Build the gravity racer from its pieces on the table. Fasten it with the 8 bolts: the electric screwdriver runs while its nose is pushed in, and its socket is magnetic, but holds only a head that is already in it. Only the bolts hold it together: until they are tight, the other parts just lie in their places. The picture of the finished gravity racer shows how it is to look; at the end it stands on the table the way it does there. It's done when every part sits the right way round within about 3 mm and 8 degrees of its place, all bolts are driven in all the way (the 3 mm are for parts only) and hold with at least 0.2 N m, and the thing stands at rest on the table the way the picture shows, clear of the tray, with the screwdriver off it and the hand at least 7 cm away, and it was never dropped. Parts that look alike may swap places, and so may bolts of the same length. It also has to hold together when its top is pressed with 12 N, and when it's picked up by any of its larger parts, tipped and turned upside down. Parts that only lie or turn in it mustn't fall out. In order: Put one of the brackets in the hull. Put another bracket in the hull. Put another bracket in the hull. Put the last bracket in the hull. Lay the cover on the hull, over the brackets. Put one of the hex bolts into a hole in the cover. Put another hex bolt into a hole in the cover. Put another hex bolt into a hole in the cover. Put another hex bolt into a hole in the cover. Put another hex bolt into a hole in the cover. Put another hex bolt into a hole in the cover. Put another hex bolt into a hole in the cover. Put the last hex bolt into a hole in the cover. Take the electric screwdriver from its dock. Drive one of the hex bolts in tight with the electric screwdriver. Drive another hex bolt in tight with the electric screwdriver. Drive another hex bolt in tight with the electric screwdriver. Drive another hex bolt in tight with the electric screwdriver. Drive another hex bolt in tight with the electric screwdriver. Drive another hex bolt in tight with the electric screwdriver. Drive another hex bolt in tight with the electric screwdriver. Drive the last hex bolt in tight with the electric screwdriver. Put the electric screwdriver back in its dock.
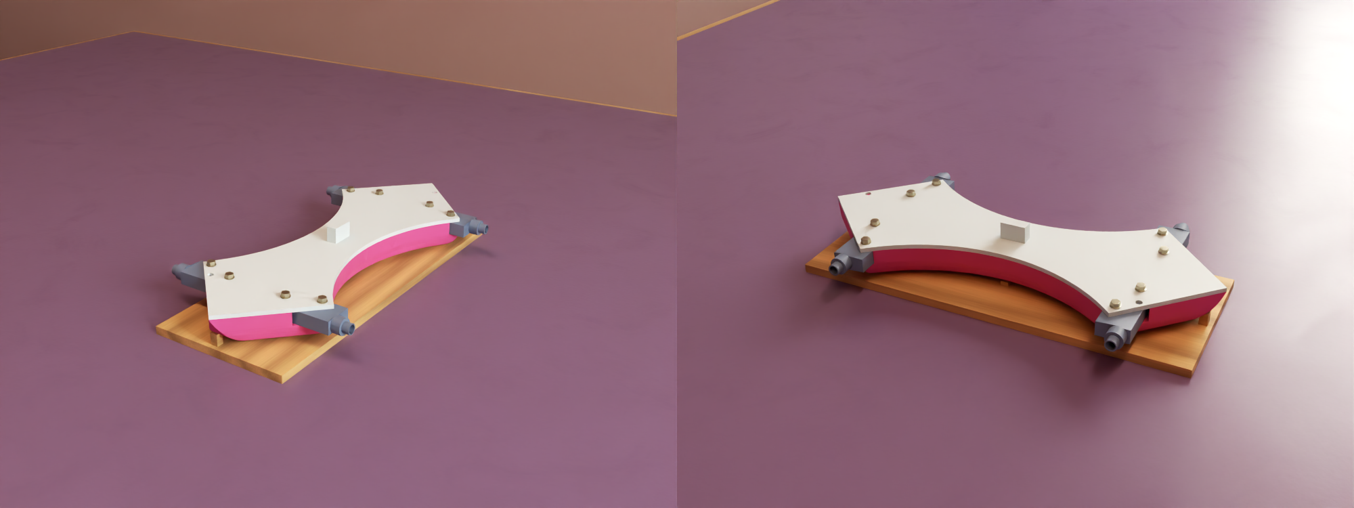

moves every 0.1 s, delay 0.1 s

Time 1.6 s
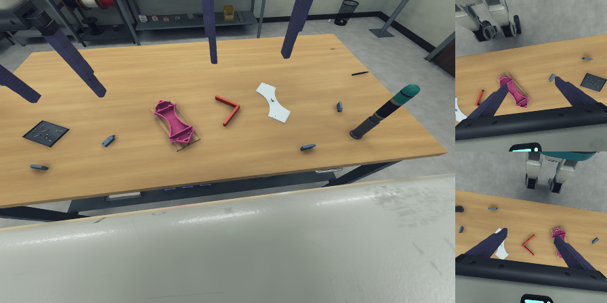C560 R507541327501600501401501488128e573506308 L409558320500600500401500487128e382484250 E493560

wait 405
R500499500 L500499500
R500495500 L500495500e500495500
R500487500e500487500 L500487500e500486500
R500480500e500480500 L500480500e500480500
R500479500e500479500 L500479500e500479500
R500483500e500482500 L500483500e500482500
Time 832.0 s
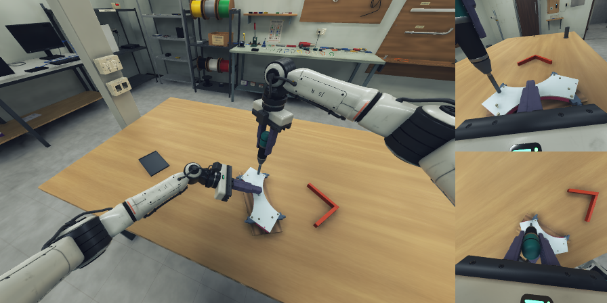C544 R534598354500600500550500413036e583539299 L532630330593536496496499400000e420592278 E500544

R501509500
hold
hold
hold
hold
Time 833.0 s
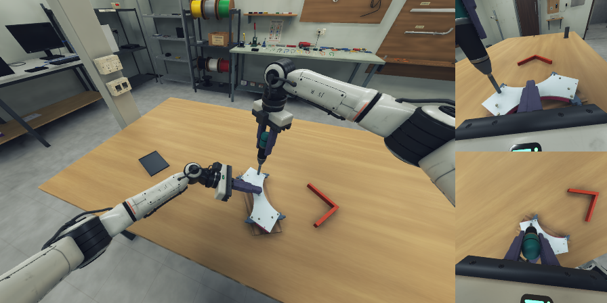C544 R534598354500600500550500413036e583539299 L532630330593536496496499400000e420592278 E500544

hold
hold
hold
hold
hold
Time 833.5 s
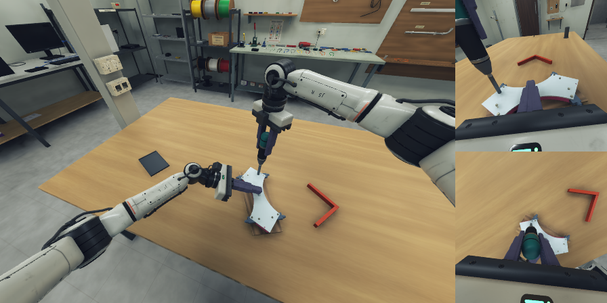C544 R534598354500600500550500414036e583539299 L532630330593536496496499400000e420592278 E500544

hold
R500509501
hold
hold
R501509500 L499507501
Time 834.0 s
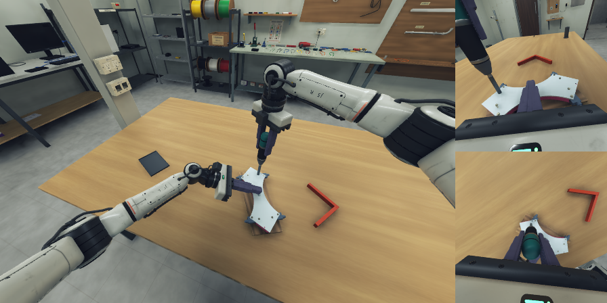C544 R534598355500600500550500414036e582539299 L532630330593536496496499400000e420592278 E500544

hold
hold
hold
hold
R501509501
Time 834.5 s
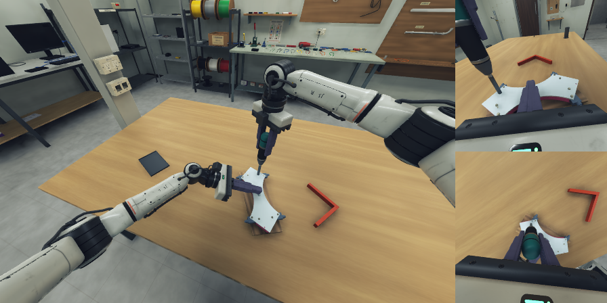C544 R534599354500600500551500414036e583539299 L532630330593536496496499400000e420592278 E500544

hold
hold
R500509500
hold
hold
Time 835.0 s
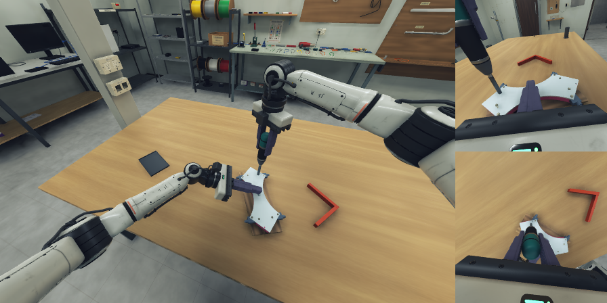C544 R534599354500600500550500414036e583539299 L532630330593536496496499400000e420592278 E500544

hold
hold
R501506501
R500502500
R500495500
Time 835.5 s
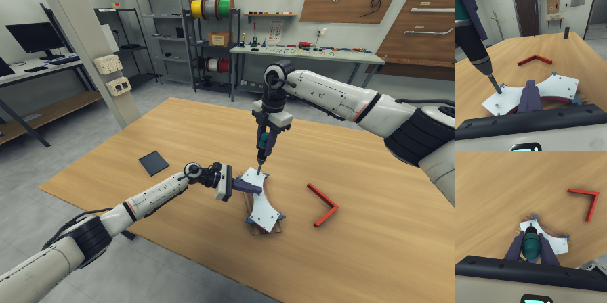C544 R534598354500600500550500414036e583539299 L532630330593536496496499400000e420592278 E500544

R499489499 L498506500
R493485499
R486483499
R479493498
R476501497
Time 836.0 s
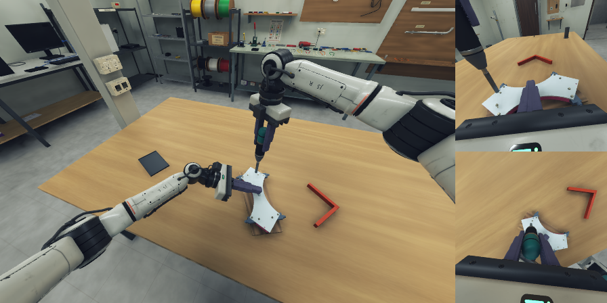C544 R528593353500600500550500414036e579536300 L531629330593536496496499400000e420592277 E500544

R480505498
R487505499
R494503500
hold
hold
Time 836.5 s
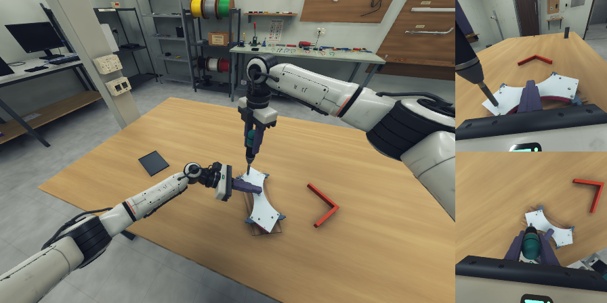C544 R522595353500600500550500413036e574537301 L532629330593536496496499400000e420592277 E500544

hold
hold
hold
hold
hold
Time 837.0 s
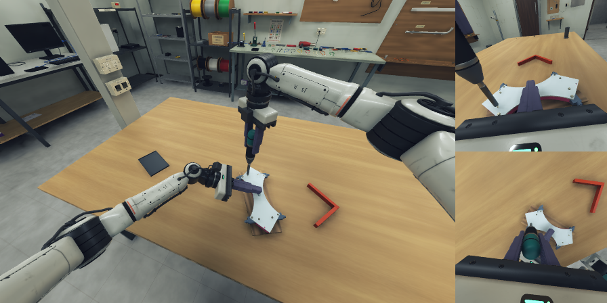C544 R522595353500600500550500413036e574537301 L532629330593536496496499400000e420592277 E500544

hold
hold
hold
hold
hold
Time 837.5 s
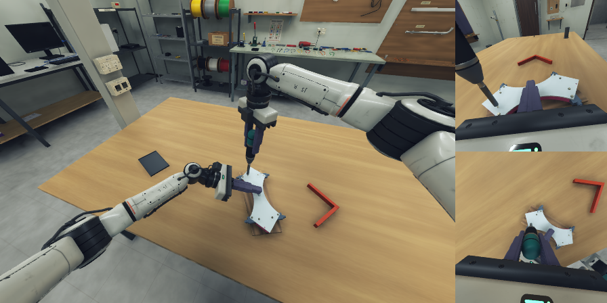C544 R522595353500600500550500413036e574537301 L532629330593536496496499400000e420592277 E500544

hold
hold
hold
hold
hold
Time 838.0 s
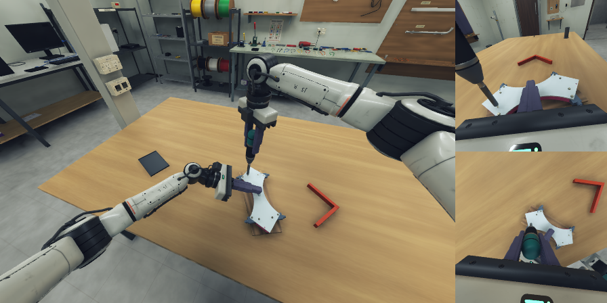C544 R522595353500600500550500413036e574537301 L532629330593536496496499400000e420592277 E500544

hold
hold
hold
hold
hold
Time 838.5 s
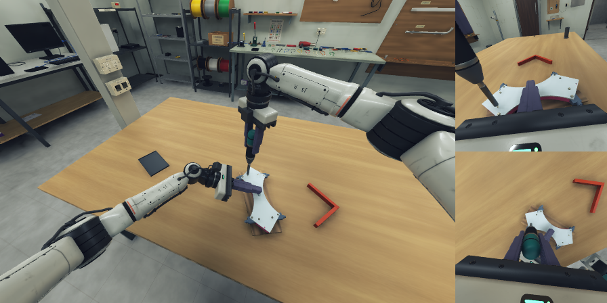C544 R522595353500600500550500413036e574537301 L532629330593536496496499400000e420592277 E500544

hold
hold
hold
hold
hold
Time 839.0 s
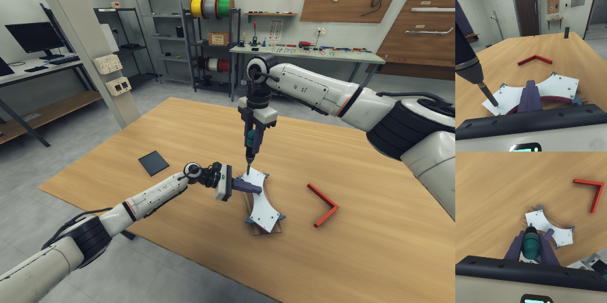C544 R522595353500600500550500413036e574537301 L532629330593536496496499400000e420592277 E500544

hold
hold
hold
hold
hold
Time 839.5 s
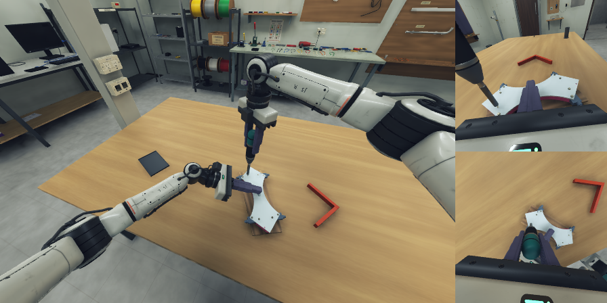C544 R522595353500600500550500413036e574537301 L532629330593536496496499400000e420592277 E500544

hold
hold
hold
hold
hold
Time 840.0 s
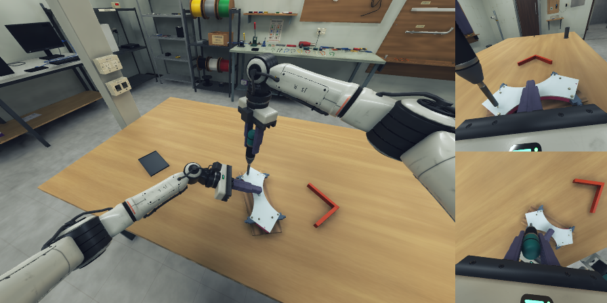C544 R522595353500600500550500413036e574537301 L532629330593536496496499400000e420592277 E500544

hold
hold
hold
hold
hold
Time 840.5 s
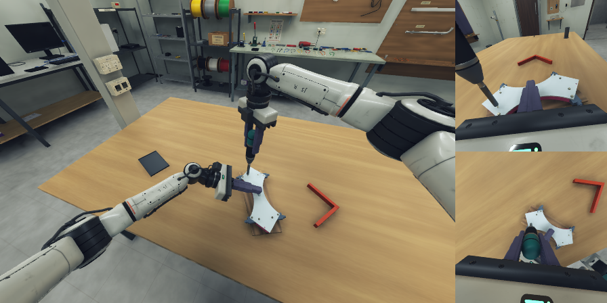C544 R522595353500600500550500413036e574537301 L532629330593536496496499400000e420592277 E500544

hold
hold
hold
hold
hold
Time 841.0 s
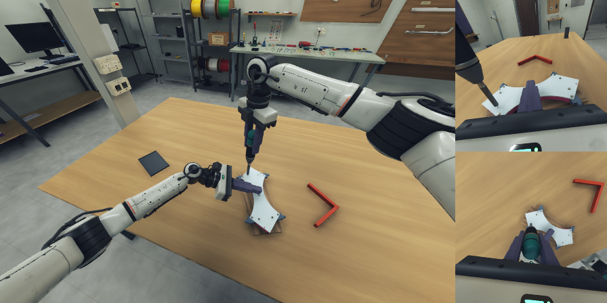C544 R522595353500600500550500413036e574537301 L532629330593536496496499400000e420592277 E500544

hold
hold
hold
hold
hold
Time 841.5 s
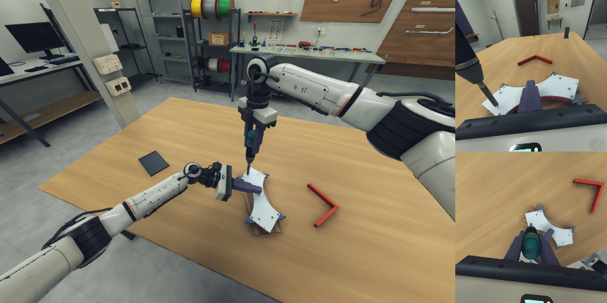C544 R522595353500600500550500413036e574537301 L532629330593536496496499400000e420592277 E500544

hold
hold
hold
hold
hold
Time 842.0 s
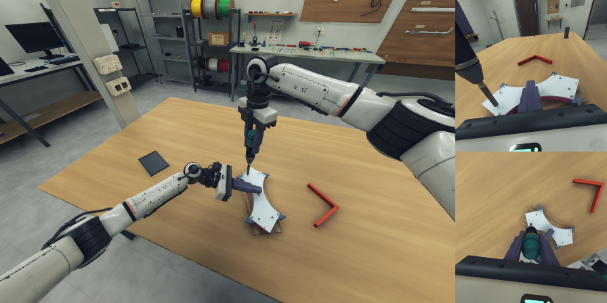C544 R522595353500600500550500413036e574537301 L532629330593536496496499400000e420592277 E500544

hold
hold
hold
hold
hold
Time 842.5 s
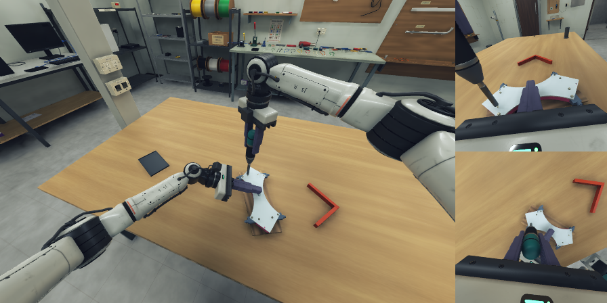C544 R522595353500600500550500413036e574537301 L532629330593536496496499400000e420592277 E500544

hold
hold
hold
hold
hold
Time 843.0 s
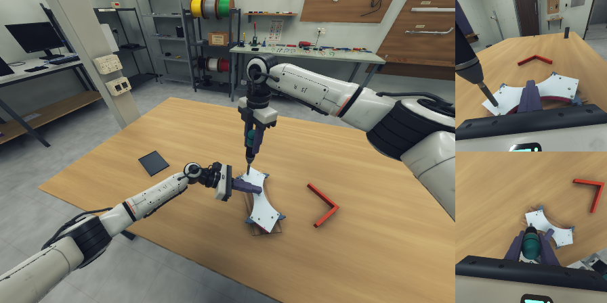C544 R522595353500600500550500413036e574537301 L532629330593536496496499400000e420592277 E500544

hold
hold
hold
hold
hold
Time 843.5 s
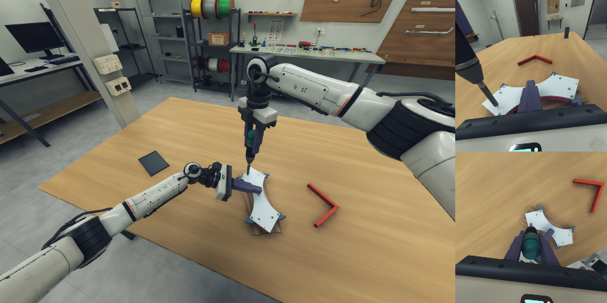C544 R522595353500600500550500413036e574537301 L532629330593536496496499400000e420592277 E500544

hold
hold
hold
hold
hold
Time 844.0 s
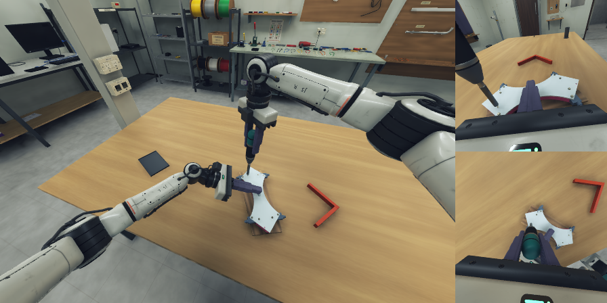C544 R522595353500600500550500413036e574537301 L532629330593536496496499400000e420592277 E500544

R500501500
R500504500
R501505500
R500506500
R500506501
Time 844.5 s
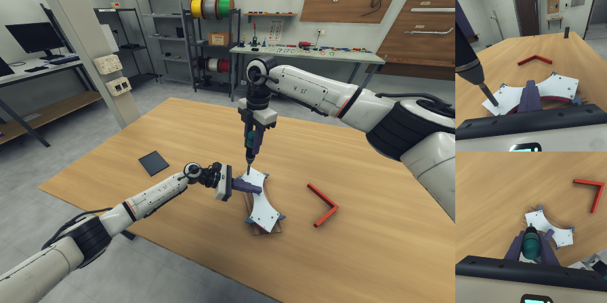C544 R522596353500600500550500413036e574537301 L531630330593536496496499400000e420592277 E500544

R501505501
R500506500
R500507500
hold
R501506500
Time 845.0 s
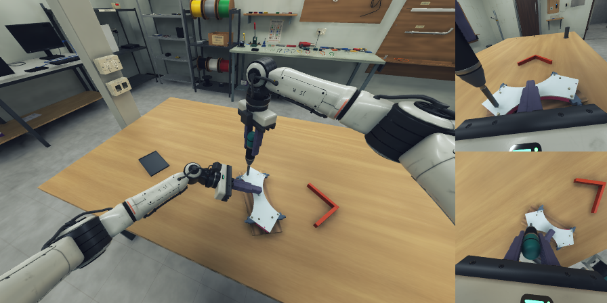C544 R522597353500600500550500413036e574538301 L531630330593536496496499400000e420592277 E500544

R501507500
hold
R500508501
hold
R500509500
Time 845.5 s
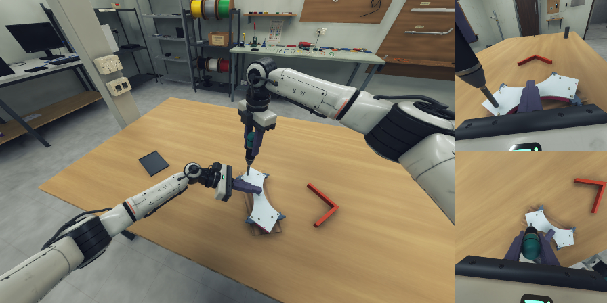C544 R522597353500600500550500414036e574538301 L531630330593536496496499400000e420592277 E500544

hold
hold
R501508501
hold
hold
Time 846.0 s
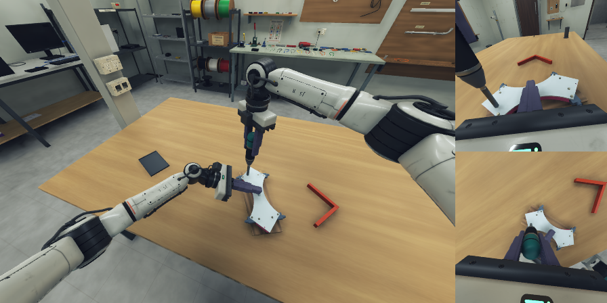C544 R522597353500600500550500414036e574538301 L532630330593536496496499400000e420592277 E500544

hold
hold
R501508500
hold
hold
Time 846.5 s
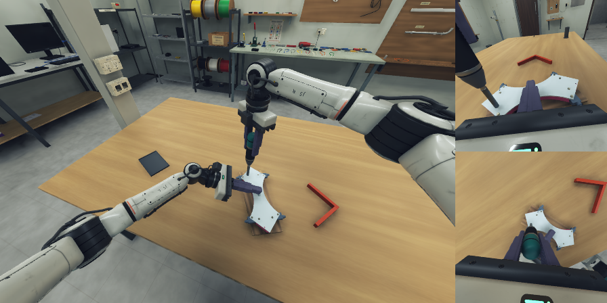C544 R522598353500600500550500414036e574538301 L532630330593536496496499400000e420592277 E500544

R500508501
hold
R500509500
hold
R501508500
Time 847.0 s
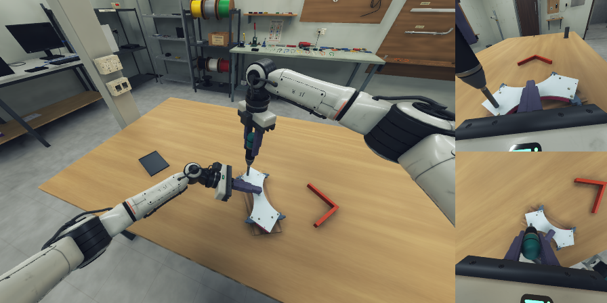C544 R522598353500600500550500414036e574539301 L532630330593536496496499400000e420592277 E500544

hold
hold
hold
R500508501
hold
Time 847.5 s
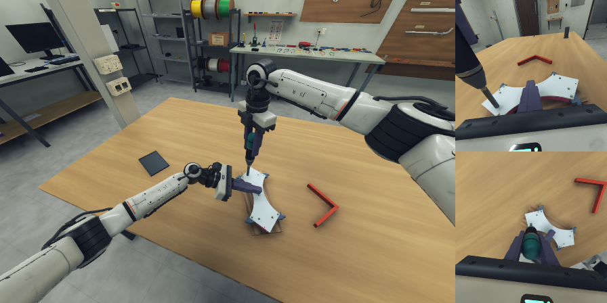C544 R522598353500600500550500414036e574539301 L532630330593536496496499400000e420592277 E500544

R501508500
R501508500
hold
hold
R500509501
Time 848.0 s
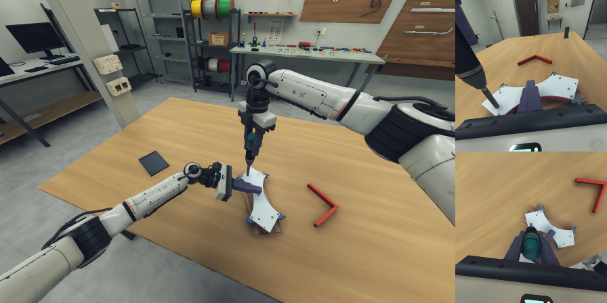C544 R522598353500600500550500414036e575539301 L532630330593536496496499400000e420592277 E500544

hold
hold
hold
hold
hold
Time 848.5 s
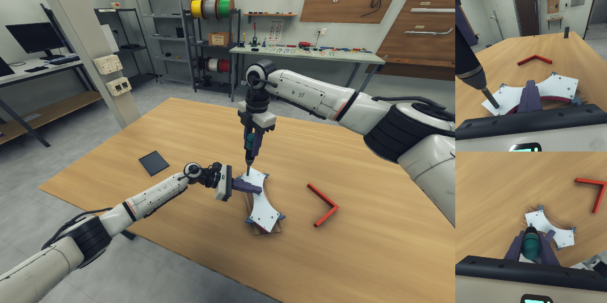C544 R522598353500600500550500414036e574539301 L532630330593536496496499400000e420592278 E500544

hold
R501508500
hold
hold
R500508501
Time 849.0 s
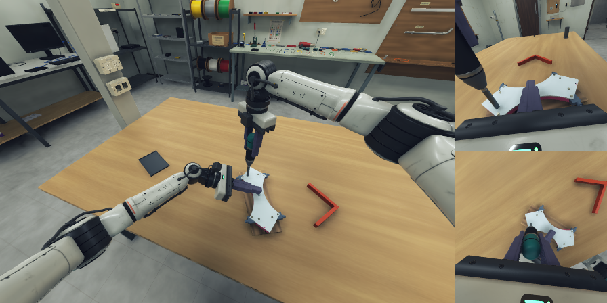C544 R522598353500600500550500414036e575539301 L532630330593536496496499400000e420592277 E500544

R500509501
hold
hold
R501508500
hold
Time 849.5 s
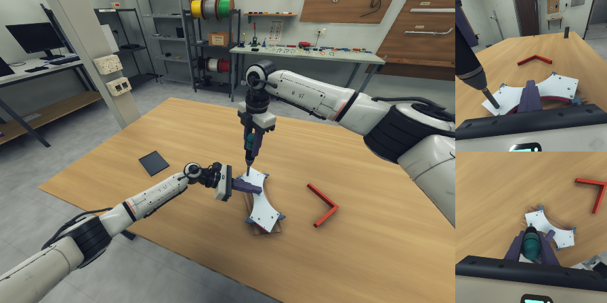C544 R522599353500600500550500414036e574539301 L531630330593536496496499400000e420592278 E500544

hold
R500508501
hold
hold
hold
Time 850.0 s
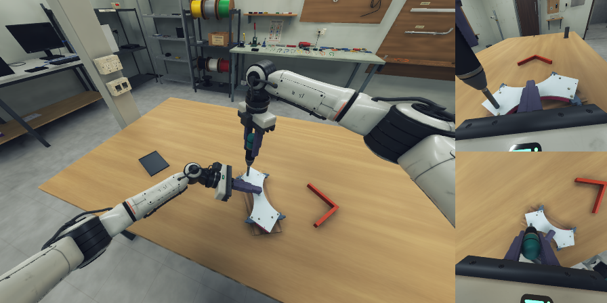C544 R522599353500600500550500414036e574539301 L532630330593536496496499400000e420592278 E500544

hold
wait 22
R501505500
R501501500
R500494501
R498489500
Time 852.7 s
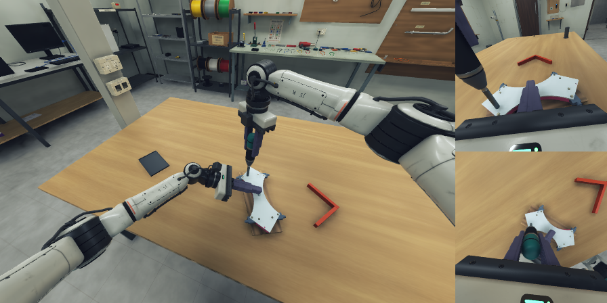C544 R522598353500600500550500413036e575539301 L532630330593536496496499400000e420592277 E500544

R493486498
R488487495500500500500
R487494495
R490499495
R495500497
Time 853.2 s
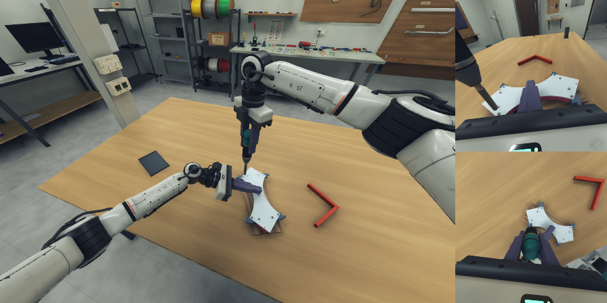C544 R517593351500600500550500413036e571536302 L531629330593536496496499400000e420592277 E500544

R498500499
hold
hold
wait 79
R500500500
R500503500
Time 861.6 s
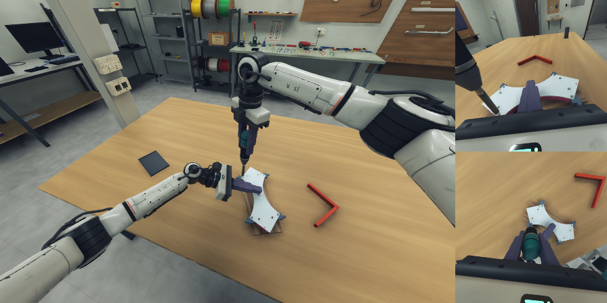C544 R516594350500600500550500413036e571536302 L532629330593536496496499400000e420592277 E500544

R501505500
R501504500
R500503500
R500504500
R500504500
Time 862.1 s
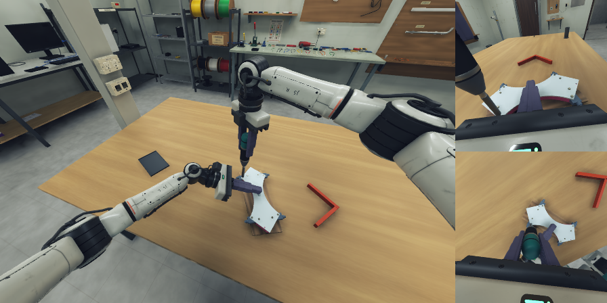C544 R516596350500600500550500413036e572538301 L531629330593536496496499400000e420592277 E500544

R500506501 L499505500
R500506501
R500506500 L499506500
R500507500
hold
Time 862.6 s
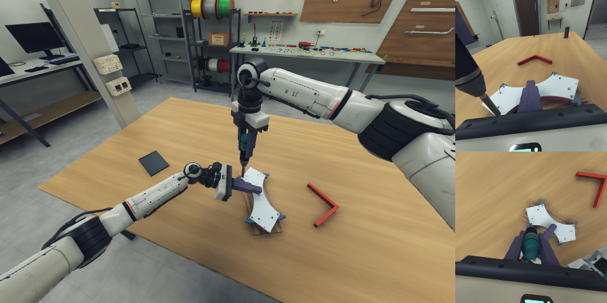C544 R516597350500600500550500413036e571538302 L532630330593536496496499400000e420592277 E500544

R501507501
R501508500
hold
hold
R500509501
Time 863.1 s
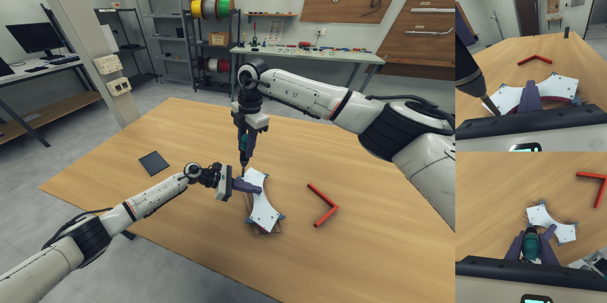C544 R516597350500600500550500413036e571538302 L532630330593536496496499400000e420592277 E500544

hold
hold
R501508500
hold
hold
